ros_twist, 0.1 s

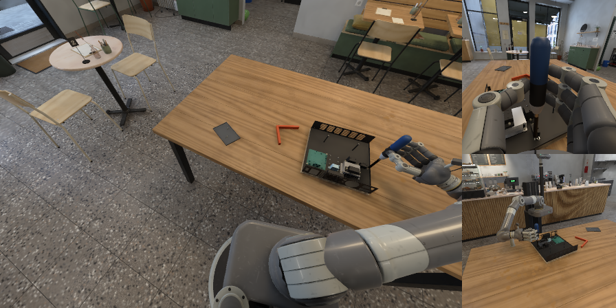R 558 -400 186, 57 82 4, 82 -57 -1, 26, tips 0 -27 175, 30 23 178, 0 22 178, -30 22 178. Base. Head 12 56. Camera 10 171 782, 55 12 -83, 21 -98 0

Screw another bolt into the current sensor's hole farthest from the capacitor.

twist: {linear: {x: 0.004, y: 0.002, z: -0.014}, angular: {x: 0.00, y: 0.01, z: 0.06}}
gripper: {position: 0.011}
thumb: {thumb_x: 0.000, thumb_y: 0.000, thumb_z: 0.000}
index: {index_x: 0.000, index_y: 0.000, index_z: 0.000}
middle: {middle_x: 0.000, middle_y: 0.000, middle_z: 0.000}
ring: {ring_x: 0.000, ring_y: 0.000, ring_z: 0.000}
cmd_vel: {linear: {x: 0.000, y: 0.000}, angular: {z: 0.00}}
head: {pan: 0.00, tilt: 0.00}
